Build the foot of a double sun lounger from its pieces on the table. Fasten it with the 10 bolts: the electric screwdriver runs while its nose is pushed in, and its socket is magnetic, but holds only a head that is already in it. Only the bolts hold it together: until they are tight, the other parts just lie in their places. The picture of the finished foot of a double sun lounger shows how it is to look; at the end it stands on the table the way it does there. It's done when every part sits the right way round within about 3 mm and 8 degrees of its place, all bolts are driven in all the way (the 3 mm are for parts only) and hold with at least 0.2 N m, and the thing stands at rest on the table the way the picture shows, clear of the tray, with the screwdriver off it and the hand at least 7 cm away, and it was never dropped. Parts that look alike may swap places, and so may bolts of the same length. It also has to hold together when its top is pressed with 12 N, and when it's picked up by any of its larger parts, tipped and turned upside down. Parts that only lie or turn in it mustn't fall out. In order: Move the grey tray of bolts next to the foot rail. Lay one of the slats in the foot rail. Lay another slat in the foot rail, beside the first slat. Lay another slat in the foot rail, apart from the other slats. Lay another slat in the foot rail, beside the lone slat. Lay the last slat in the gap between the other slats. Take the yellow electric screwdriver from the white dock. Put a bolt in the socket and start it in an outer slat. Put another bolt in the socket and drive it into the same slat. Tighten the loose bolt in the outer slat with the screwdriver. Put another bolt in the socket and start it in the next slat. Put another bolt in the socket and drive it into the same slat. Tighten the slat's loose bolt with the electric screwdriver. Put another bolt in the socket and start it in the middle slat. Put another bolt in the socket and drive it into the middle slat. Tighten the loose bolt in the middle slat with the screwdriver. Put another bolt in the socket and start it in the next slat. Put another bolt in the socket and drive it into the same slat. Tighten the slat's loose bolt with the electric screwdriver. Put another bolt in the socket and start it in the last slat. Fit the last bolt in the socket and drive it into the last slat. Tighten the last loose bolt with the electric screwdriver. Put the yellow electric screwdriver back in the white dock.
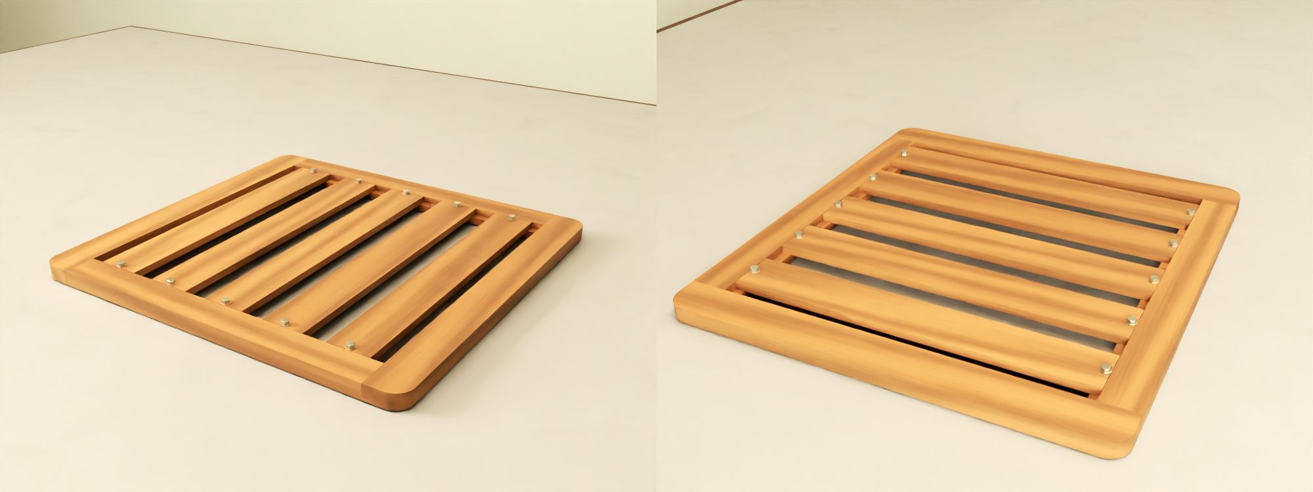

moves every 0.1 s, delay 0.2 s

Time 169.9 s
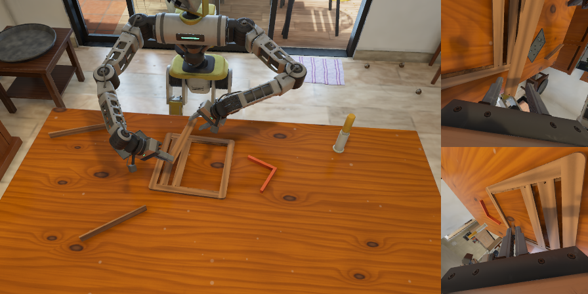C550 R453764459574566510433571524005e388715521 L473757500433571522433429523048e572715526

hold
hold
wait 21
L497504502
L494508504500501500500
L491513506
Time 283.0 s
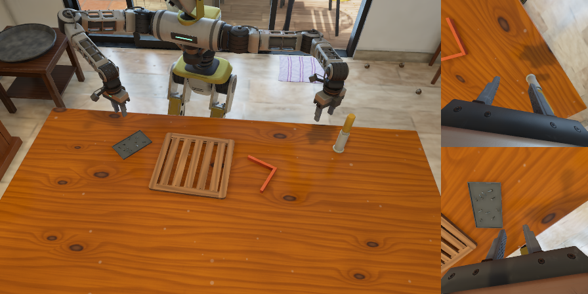C550 R392764521500600500417500555036e347687573 L602741496500600499581501558060e593704565

L536490501500468499500
L536489501500469500500
L534489501500470500500
L528491501500476499500
L519494500500484499500
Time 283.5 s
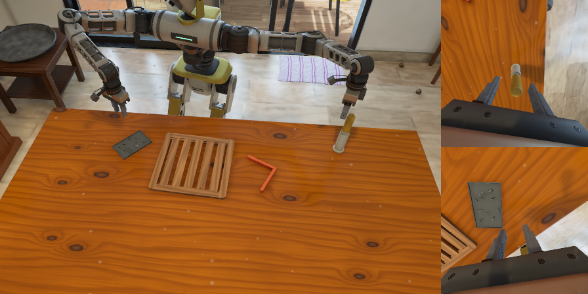C550 R392764521500600500417500555036e347687573 L623735497500600499530501595060e592701558

L510497499500491499500
hold
L501500500
L500500500500500500500
L500500500
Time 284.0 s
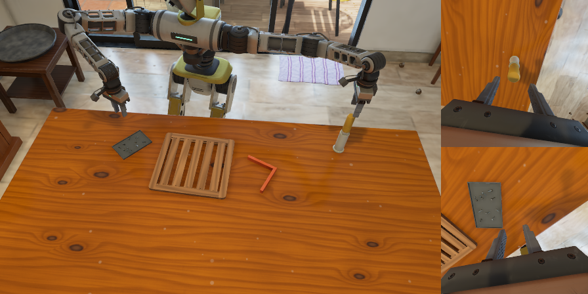C550 R392764521500600500417500555036e347687573 L629733497501600500514500599060e592701554

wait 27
L500501500
L499506499
L498512499
L498520499
L499527499
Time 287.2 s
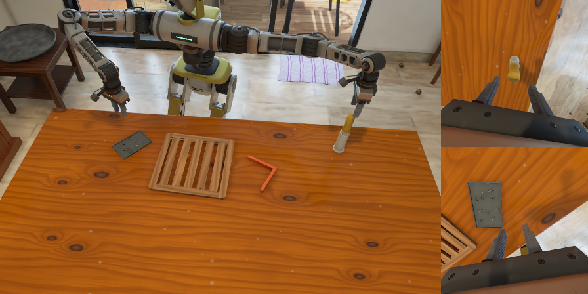C550 R392764521500600500417500555036e347687573 L628735497501600500514500599060e592701555

L499534499
L499537500
L500537501500500500500
L500533501
L500525501
